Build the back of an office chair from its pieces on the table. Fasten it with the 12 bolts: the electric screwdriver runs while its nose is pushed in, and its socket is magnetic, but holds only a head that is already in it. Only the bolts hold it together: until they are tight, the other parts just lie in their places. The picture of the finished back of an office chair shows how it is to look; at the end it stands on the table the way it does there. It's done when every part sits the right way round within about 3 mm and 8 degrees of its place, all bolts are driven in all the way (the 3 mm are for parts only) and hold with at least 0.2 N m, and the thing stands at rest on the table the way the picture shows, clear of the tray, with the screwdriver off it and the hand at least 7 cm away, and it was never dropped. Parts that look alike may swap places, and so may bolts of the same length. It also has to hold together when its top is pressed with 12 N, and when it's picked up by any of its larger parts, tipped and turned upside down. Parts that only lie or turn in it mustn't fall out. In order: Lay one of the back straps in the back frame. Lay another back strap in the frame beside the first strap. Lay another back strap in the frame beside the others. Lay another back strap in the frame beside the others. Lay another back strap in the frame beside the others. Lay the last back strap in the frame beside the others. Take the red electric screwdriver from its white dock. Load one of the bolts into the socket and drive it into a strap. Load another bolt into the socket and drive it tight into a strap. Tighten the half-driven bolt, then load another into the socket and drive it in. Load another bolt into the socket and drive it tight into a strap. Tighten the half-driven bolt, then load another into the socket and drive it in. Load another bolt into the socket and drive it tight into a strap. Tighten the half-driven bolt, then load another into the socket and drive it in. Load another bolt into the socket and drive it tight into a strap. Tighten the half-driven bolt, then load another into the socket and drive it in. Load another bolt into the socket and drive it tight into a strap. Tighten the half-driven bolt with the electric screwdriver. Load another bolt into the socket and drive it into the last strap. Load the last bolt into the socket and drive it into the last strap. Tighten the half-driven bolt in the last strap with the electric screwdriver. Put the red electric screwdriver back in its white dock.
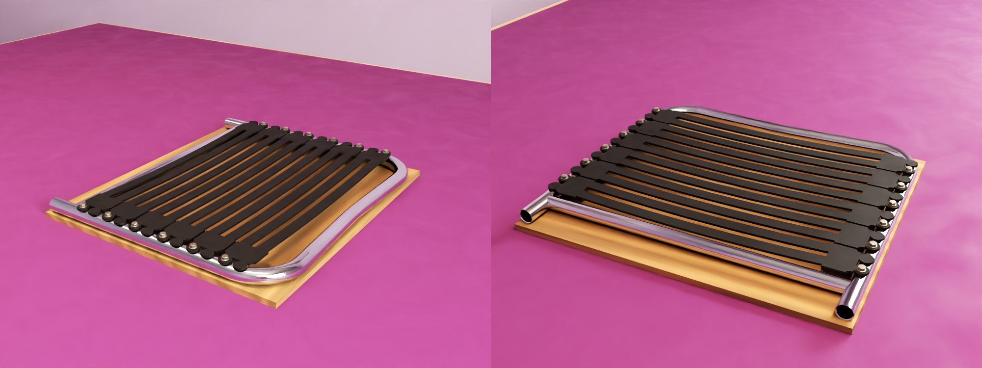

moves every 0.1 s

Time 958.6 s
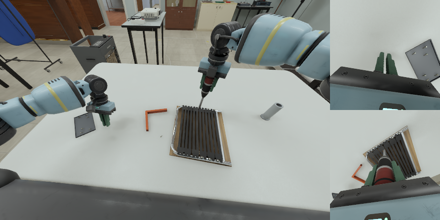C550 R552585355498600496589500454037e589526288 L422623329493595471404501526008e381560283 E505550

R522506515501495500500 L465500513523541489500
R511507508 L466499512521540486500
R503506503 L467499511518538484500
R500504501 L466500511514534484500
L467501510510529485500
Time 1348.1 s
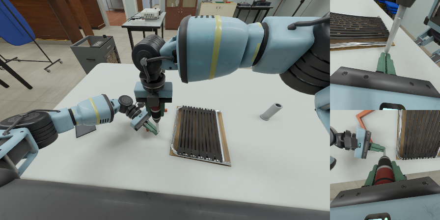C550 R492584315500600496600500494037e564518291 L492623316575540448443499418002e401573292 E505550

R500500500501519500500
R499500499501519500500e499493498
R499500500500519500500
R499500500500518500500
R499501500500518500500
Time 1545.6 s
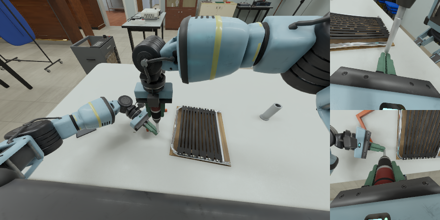C550 R492584315500600496600500494037e564517291 L492623316575540448443499418002e401580289 E505550

R499500499500519500500
R500499499501519500500 L500498500
R500499500500519500500
R499500501500519500500
R499500501500519500500
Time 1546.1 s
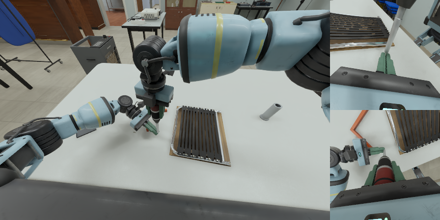C550 R492584315498600496591500459037e564516291 L492623316575541448443499418002e401580289 E505550

R499500500500518500500
R500500500500518500500
R500500500500519500500
R500500500500519500500
R499500500500519500500
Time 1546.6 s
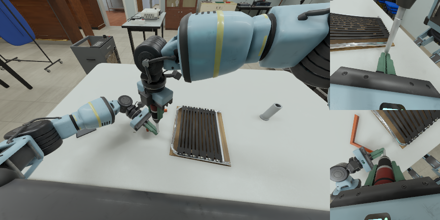C550 R492584315497600497572500430037e564514290 L492623316575540448443499418002e401580289 E505550

R499500500500519500500e497493497
R499500500500518500500
R500499500500513500500 L500499500500500499500
R500499500
R500500500500501500500
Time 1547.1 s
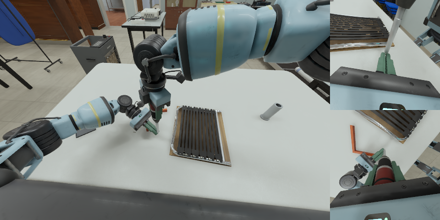C550 R491583315496600498554500416037e564510288 L492622315575540448443500418002e401580289 E505550

R500500500
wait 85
R500498500
R500496500
R500495499500496500500
R500497500500489500500
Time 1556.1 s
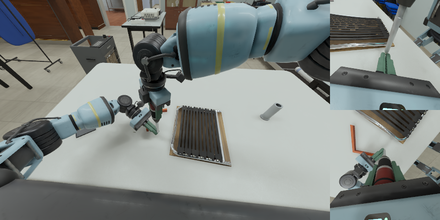C550 R491582315496600498556500417037e564510288 L492622315575540448443500418002e401580289 E505550

R501499500500483500500
R501499500500482500500
R500498499500482500500
R500498499500482500500
R500499500500482500500
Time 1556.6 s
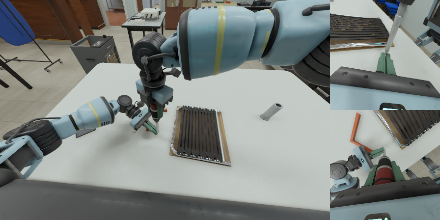C550 R492582314497600497580500440037e564513289 L492622315575540448443500418002e401580289 E505550

R501499500500483500500
R501499499500483500500
R501498499500482500500
R500499500500482500500
R500499500500482500500
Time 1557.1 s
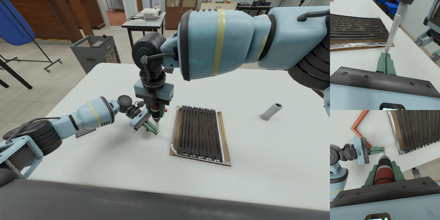C550 R492582314499600496595500469037e564515290 L492622315575540448443500418002e401580289 E505550

R500499499500482500500
R500498500500483500500
R501500500500487500500
hold
R500501499
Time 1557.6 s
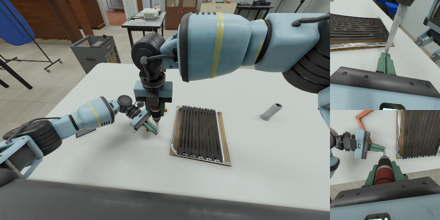C550 R492583314500600496600500494037e565517291 L492622315575540448443500418002e401580289 E505550

R499501500
R500502500
R500502500
hold
hold
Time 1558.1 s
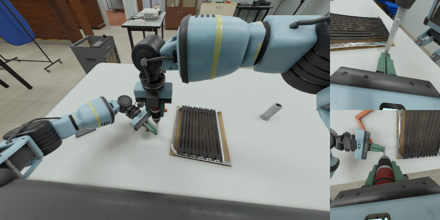C550 R492583314500600496600500494037e564517291 L492622315575540448443500418002e401580289 E505550

R500500500500504500500
R500500500500511500500
R500500500500517500500e500493498
R499500500501518500500
R499500499501517500500
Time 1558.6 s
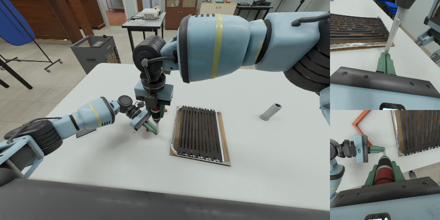C550 R492584315499600496596500473037e564516291 L492623316575540448443500418002e401580289 E505550

R499501499500517500500
R500500500500518500500
R500500501500518500500
R500500500500517500500
R499500500500517500500
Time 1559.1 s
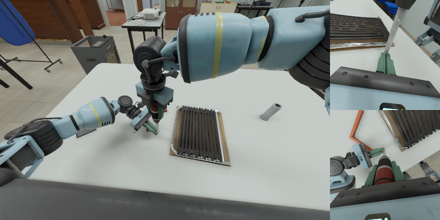C550 R492584315497600497582500443037e564514290 L492623316575540448443500418002e401580289 E505550

R499500500500517500500
R500500501500517500500
R500500501500517500500
R500500500500518500500
R499500500500518500500
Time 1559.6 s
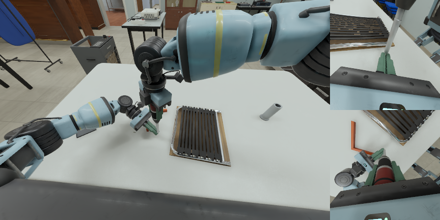C550 R492584315496600498559500419037e564512289 L492623316575540448443500418001e401580289 E505550

R499500500500517500500
R499499500500517500500
R500499500500517500500
R500498500500513501500
hold
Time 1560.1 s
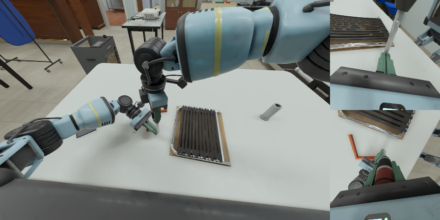C550 R491585315496600499532500405037e563510289 L492622316575540448443500418002e401580289 E505550

hold
hold
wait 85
L501501499500500501514
L501501499500500501509
L500501500500500500500
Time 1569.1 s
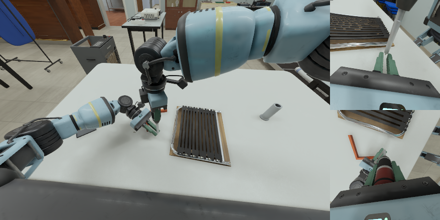C550 R491584315496600499532500405037e563510288 L492623315575540448443499418011e401580289 E505550

R500499500
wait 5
R500499500
hold
hold
hold
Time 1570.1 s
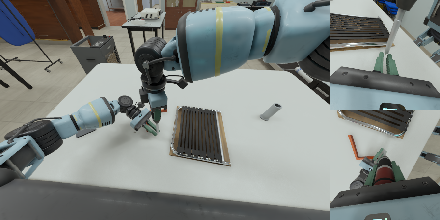C550 R491585315496600499532500405037e563510289 L492623316575540448443499418011e401581289 E505550

hold
hold
hold
hold
hold
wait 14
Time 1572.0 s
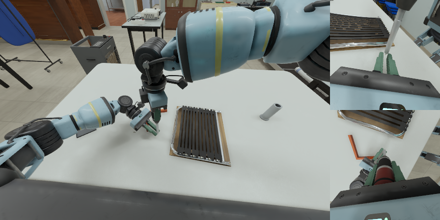C550 R491585315496600499532500405037e563510289 L492623316575540448443499418011e401581289 E505550

hold
hold
hold
hold
hold
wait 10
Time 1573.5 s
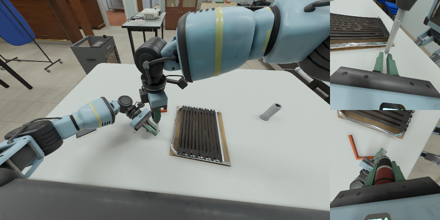C550 R491585315496600499532500405037e563510289 L492623316575540448443499418011e401581289 E505550

hold
hold
hold
hold
hold
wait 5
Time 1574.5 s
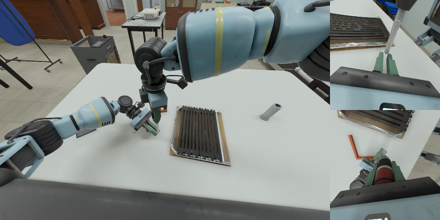C550 R491585315496600499532500405037e563510289 L492623316575540448443499418011e401581289 E505550

hold
hold
hold
hold
hold
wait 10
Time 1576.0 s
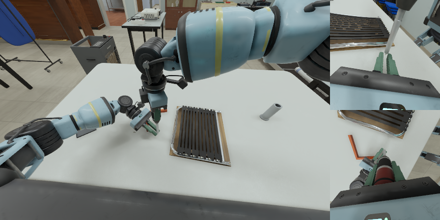C550 R491585315496600499532500405037e563510289 L492623316575540448443499418011e401581289 E505550

hold
hold
hold
hold
hold
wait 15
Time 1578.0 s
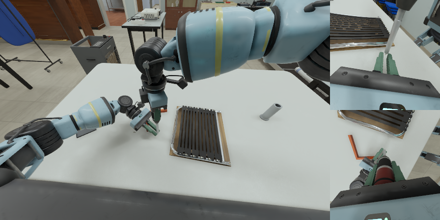C550 R491585315496600499532500405037e563510289 L492623316575540448443499418011e401581289 E505550

hold
hold
hold
hold
hold
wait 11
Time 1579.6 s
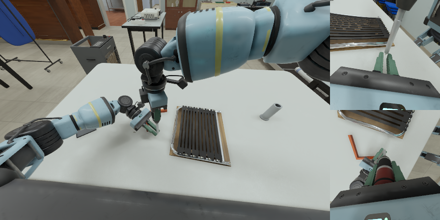C550 R491585315496600499532500405037e563510289 L492623316575540448443499418011e401581289 E505550

hold
hold
hold
hold
hold
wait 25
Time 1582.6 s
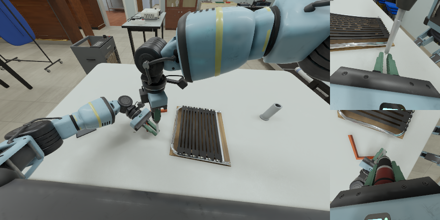C550 R491585315496600499532500405037e563510289 L492623316575540448443499418011e401581289 E505550

hold
hold
hold
hold
hold
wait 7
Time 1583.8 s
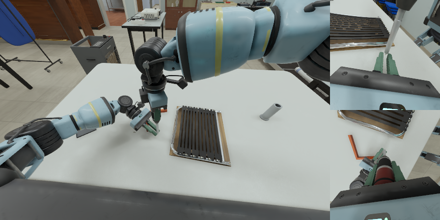C550 R491585315496600499532500405037e563510289 L492623316575540448443499418011e401581289 E505550

hold
hold
hold
hold
hold
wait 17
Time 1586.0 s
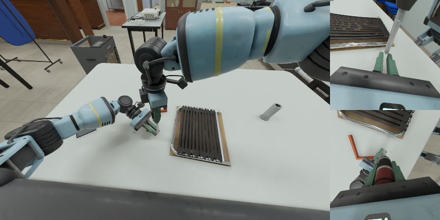C550 R491585315496600499532500405037e563510289 L492623316575540448443499418011e401581289 E505550

hold
R500497500
R500492500
R502488498
R509490492500498500500
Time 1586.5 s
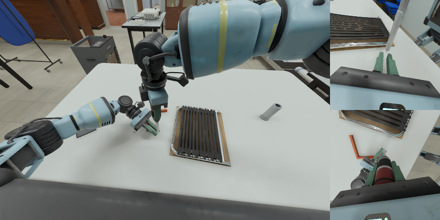C550 R492582314496600499532500405037e564509288 L492623316575540448443499418011e401581289 E505550

R515495486500495500500
R519500483500490500500
R519503483500485499500
R517504484500482499500e517499497
R516504485500481500500
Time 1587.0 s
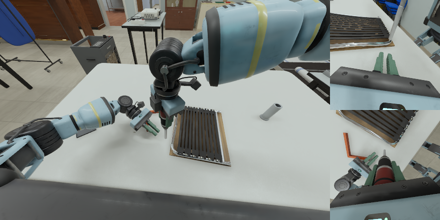C550 R501583306497600498554500416037e574507286 L492623316575540448443499418011e401580289 E505550

R515503486500482500500
R514503486499482500500
R514503486499481500500
R515503486500482500500
R516503485500482500500
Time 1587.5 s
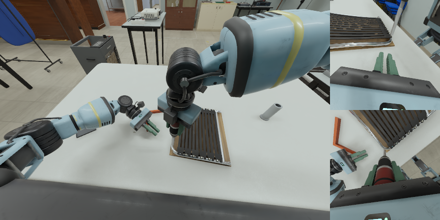C550 R509585298497600497579501439037e583509285 L492623316575540448443499418011e401580289 E505550

R515504485500483500500
R515506486500485500500e513501496
R513508489500488500500
R508509493500493500500
R504509496
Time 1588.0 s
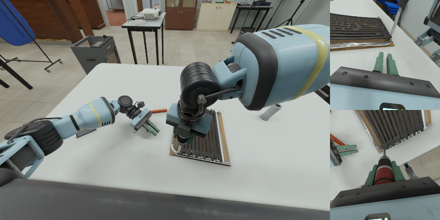C550 R516590292498600497591501458037e590511284 L492623316575540448443499418011e401581289 E505550

hold
hold
R499499500
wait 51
R500498500
R500497500
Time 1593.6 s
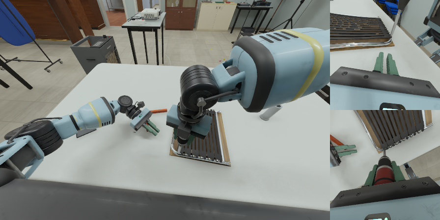C550 R516590292498600496590501457037e590511284 L492623316575540448443499418011e401581289 E505550

hold
R500499500
R500501500
R500502500
R500501500
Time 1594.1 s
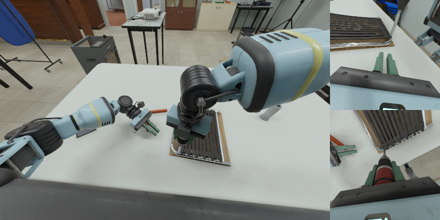C550 R516591292498600496590501457037e590512284 L492623316575540448443499418011e401581289 E505550

R500500500
R500500500
hold
hold
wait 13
R500500500
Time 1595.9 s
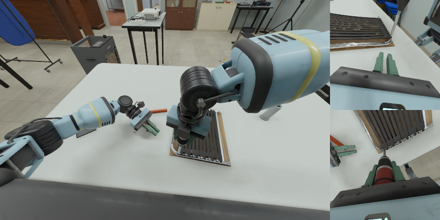C550 R516591292498600496590501457037e590512284 L492623316575540448443499418011e401581289 E505550

R500501500
R500502500
R500502500
R500503500
R500504500
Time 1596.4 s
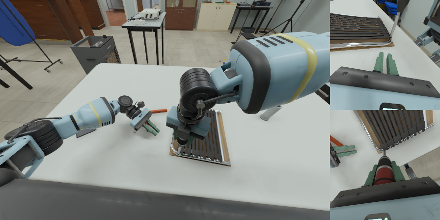C550 R516592292498600497590501457037e589512284 L492623316575540448443500418011e401581289 E505550

hold
R500503500
R500504500
hold
hold
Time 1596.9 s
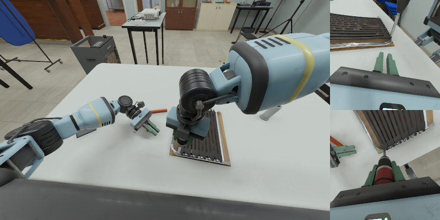C550 R516593292498600497590500457037e589513285 L492623316575540448443499418011e401581289 E505550

hold
hold
hold
hold
hold
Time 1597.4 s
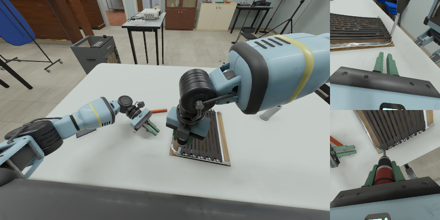C550 R516593292498600497591500457037e589513285 L492623316575540448443499418011e401581289 E505550

hold
R501501500
R501500500
R500500500
R500500500
